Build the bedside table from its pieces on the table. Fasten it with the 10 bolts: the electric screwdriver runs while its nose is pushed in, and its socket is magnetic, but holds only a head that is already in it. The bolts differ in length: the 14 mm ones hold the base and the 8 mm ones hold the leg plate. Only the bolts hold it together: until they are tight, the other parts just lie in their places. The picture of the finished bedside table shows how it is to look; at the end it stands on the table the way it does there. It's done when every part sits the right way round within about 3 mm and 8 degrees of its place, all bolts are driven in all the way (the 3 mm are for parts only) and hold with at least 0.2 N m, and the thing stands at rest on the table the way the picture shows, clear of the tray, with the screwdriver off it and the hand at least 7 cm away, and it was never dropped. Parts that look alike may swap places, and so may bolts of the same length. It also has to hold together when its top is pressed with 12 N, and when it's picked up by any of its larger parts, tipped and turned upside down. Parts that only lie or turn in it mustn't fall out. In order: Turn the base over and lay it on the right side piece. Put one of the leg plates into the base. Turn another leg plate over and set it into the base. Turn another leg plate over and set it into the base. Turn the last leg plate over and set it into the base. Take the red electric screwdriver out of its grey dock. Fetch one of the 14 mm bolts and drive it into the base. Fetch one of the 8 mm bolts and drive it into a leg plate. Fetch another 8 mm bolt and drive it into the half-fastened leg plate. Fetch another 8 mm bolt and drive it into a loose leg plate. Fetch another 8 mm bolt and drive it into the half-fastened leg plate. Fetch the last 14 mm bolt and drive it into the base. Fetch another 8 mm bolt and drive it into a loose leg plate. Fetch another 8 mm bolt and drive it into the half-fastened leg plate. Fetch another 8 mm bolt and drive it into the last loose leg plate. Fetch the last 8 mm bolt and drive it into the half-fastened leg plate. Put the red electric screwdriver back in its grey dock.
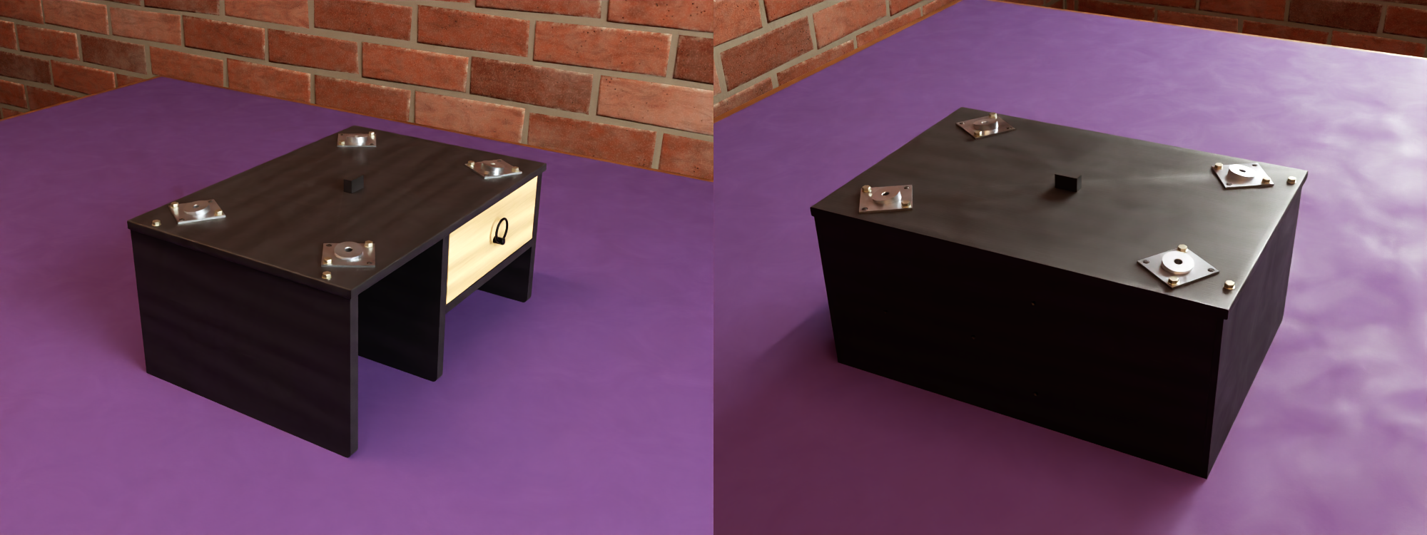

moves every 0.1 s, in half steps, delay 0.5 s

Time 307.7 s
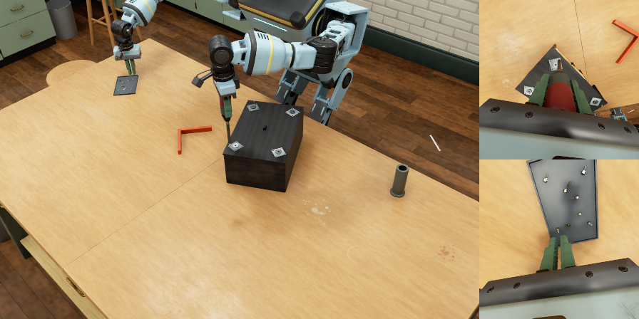C542 R362791733500600500400500495007e414709783 L476729566501600500474501597036e548692583

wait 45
R501504498
R501510498 L500500500
R500518500e499512497
R499520502 L500502500
R498520503 L500502500
R497516501 L499504502
R500514500e498512499 L499508502
R500510500 L500506500e504502498
R501508503e502508501 L500506500
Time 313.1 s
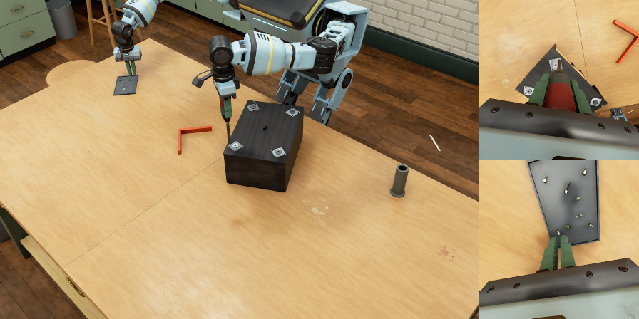C542 R362794732500600500400500495007e413711783 L476730566501600500474501597036e548693583

L500504500
hold
L500500500500500500500
R500502500
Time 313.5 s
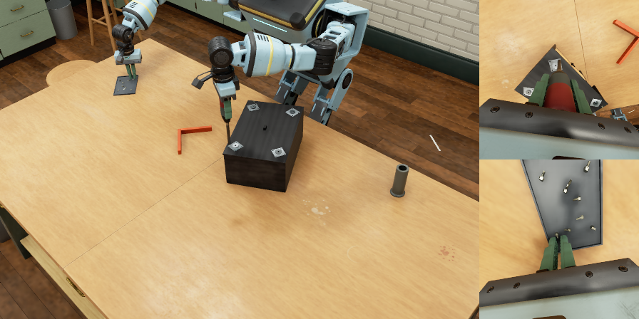C542 R362798733500600500400500495007e413712782 L475732566501600499474501597036e548694582

L500502500
R500502500500500500493
hold
hold
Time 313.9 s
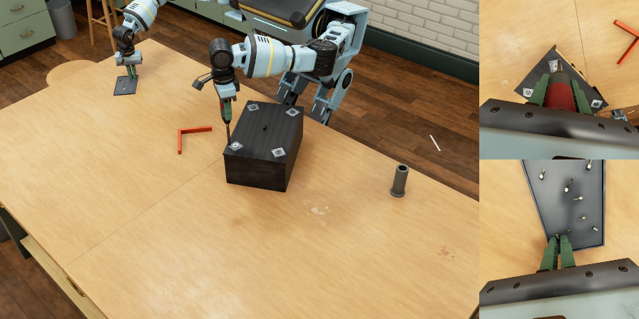C542 R362798733500600500400500495007e413713782 L476732566500600499474501597036e548694582

hold
hold
hold
hold
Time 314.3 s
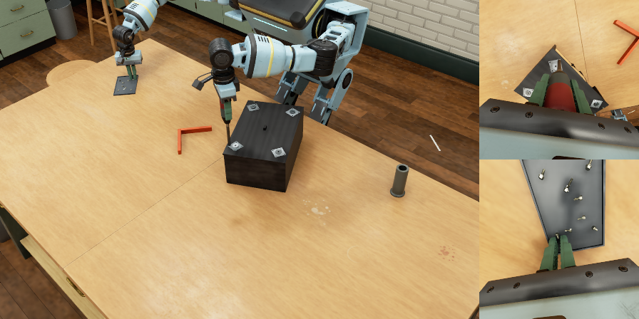C542 R362798733500600500400500495002e413713782 L476732566500600499474501597036e548694582

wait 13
R498496499 L500504500
R498488499 L500506500
R506476490498498499500 L500508500
R516464477496496495500 L500510500
R532460458490492489500
R550464439485488486500 L499508497
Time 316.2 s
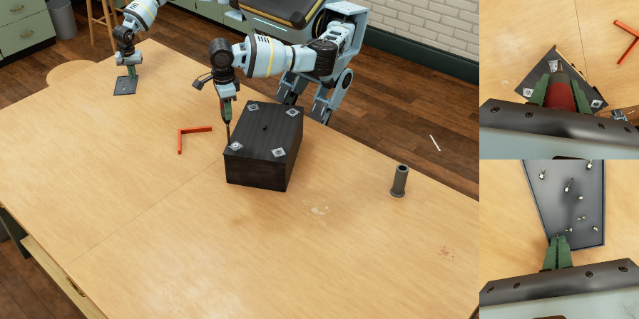C542 R362798733500600500400500495002e413713782 L476732566500600499474501597036e548694582

R563472426481486484500 L501508498
R571478419479486481500
R573486416478486482500 L500510500
R572492415478486482500e492496479
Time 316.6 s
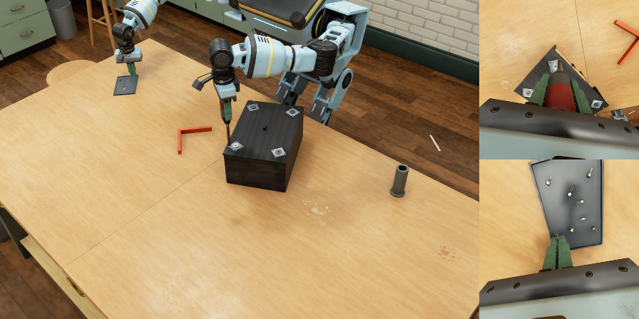C542 R364792729502600497400502493002e414712783 L476732566500600499474501597036e549694582

R570496414477486484500
R570496414477486484500
R572498417475486483500
R572494417474488485500e490506473
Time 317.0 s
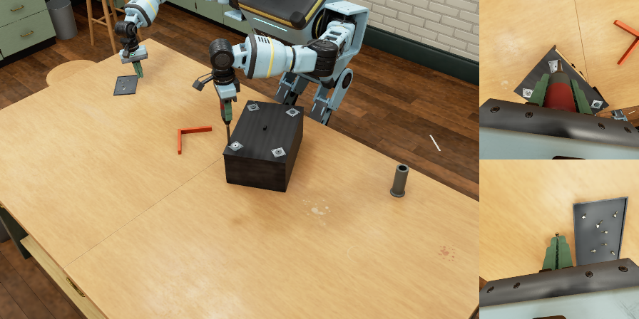C542 R379786713515598484403512481002e413712782 L476732566500600499474501597036e549694582

R572496415475488487500
R569496411475488487500 L498510499
R570498414473488486500e488518458
R569498415473488486500
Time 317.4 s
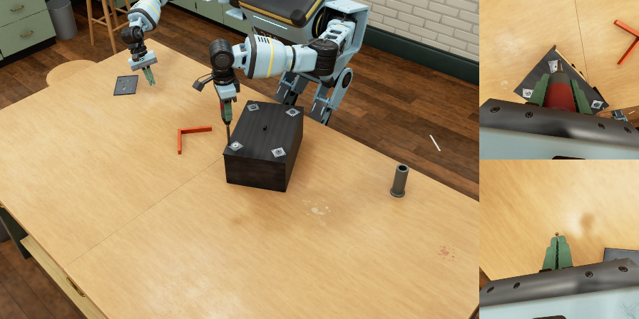C542 R395785694529591470407520468002e411713776 L476733566500600499474501597036e549694582

R569498415473490486500 L501508498
R572496415472490488500
R572496415472490488500e496530449
R571494416471492490500
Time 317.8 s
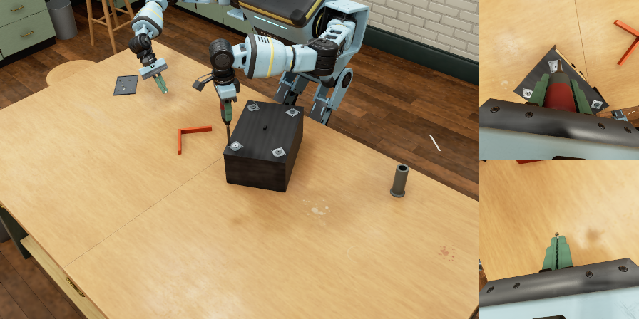C542 R411784675542580457413522455002e408715767 L476733566500600499474501597036e548694582

R566492416471492490500
R565490418471492490500
R565486418471492490500
R568484417471494490500 L500510500
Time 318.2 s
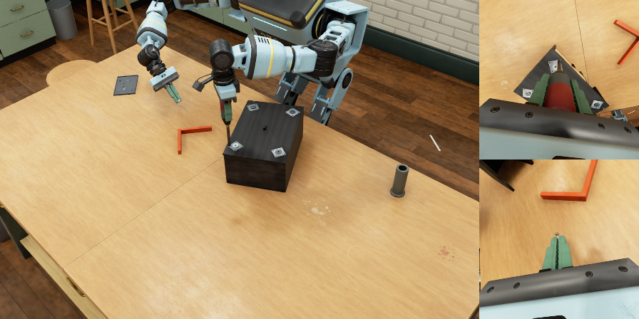C542 R427783657553566447420519444002e407722756 L476733566500600500474500597036e549694582

R567478419471496490500e517546440
R562472423473496491500 L501508498
R551464437476496493500 L501504498
R539460453481498496500 L500502500
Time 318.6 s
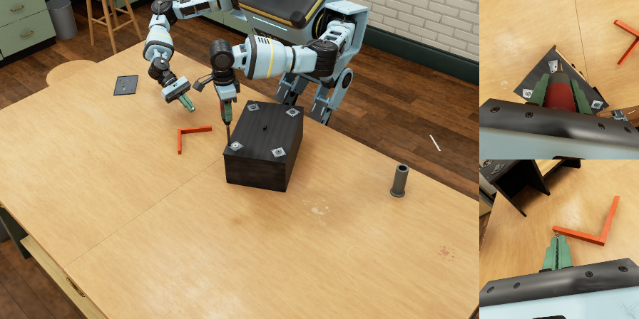C542 R442781638562549438425512435002e408732744 L476733566500600500474500597036e549694582

R524468472488500497500 L500500500
R511480490 L500500500
R501488498 L500500500
R500496500
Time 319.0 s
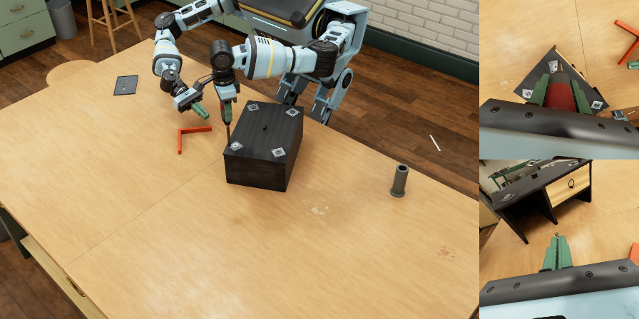C542 R456775621567530433428504430002e412741732 L476733566500600500474500597036e549695582

hold
hold
R500500500
hold
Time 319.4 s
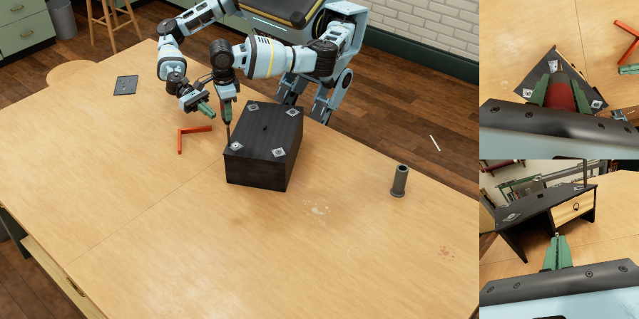C542 R460769616568524431429500430002e413742729 L476732566500600500474500597036e549694582

hold
hold
L500502500
L498504499
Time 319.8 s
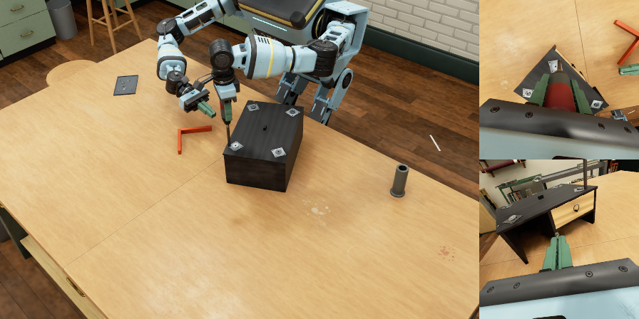C542 R460769616568524431429500430002e413742729 L476732566500600500474500597036e549694582

L500508500
L500510500
L500510500
L501510498
hold
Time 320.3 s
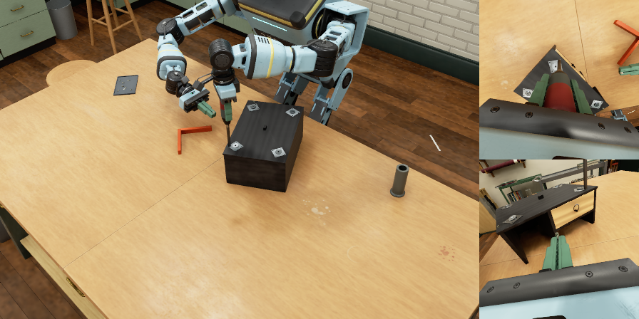C542 R460769616568524431429500430002e413742729 L476732566500600500474500597036e548694582

hold
L500510500
hold
hold
